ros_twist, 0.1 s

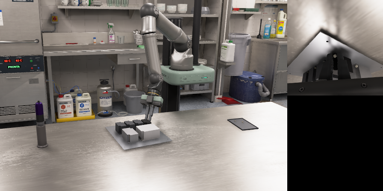R 401 -358 38, 42 -35 -84, 64 77 0, 8. Base. Camera 1750 -854 595, -90 31 -29, 32 95 2

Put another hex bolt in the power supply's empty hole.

twist: {linear: {x: -0.029, y: 0.044, z: 0.137}, angular: {x: 0.06, y: 0.03, z: 0.19}}
gripper: {position: 0.009}
cmd_vel: {linear: {x: 0.000, y: 0.000}, angular: {z: 0.00}}
